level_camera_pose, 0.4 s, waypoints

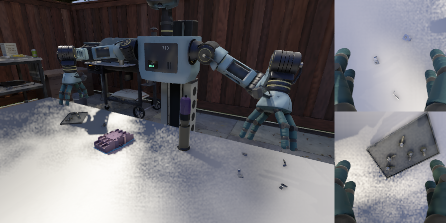R -462 284 954, 0 100 0, -34 0 -94, 112, tips 19 -66 131, 19 66 131, -19 66 131, -19 -66 131. L 277 260 493, -24 90 -36, -45 22 86, 112, tips 19 66 131, 19 -66 131, -19 -66 131, -19 66 131. Base. Camera 375, 0 34 94, 100 -1 0
R385571488500600500466500406112t500500500i500500500m500500500r500500500 L569565373476590464455522586112t500500500i500500500m500500500r500500500 B500500500

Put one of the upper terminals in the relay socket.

L590573380484591462408500540112
